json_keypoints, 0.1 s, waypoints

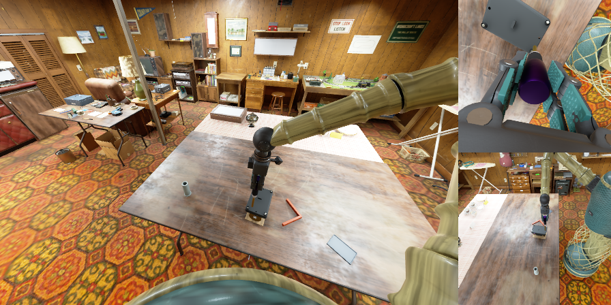R 569 -154 1099, 0 1 -100, -97 25 0, 33. Camera 137 -5 1632, 77 -5 -63, -6 -100 0
{"arm": {"points": [568.6, -155.2, 1218.9, 594.5, -160.4, 1098.9, 543.1, -147.3, 1099.0]}}

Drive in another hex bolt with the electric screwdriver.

{"arm": {"points": [547.0, -194.4, 1225.7, 556.5, -197.2, 1105.7, 536.7, -192.2, 1105.7]}}
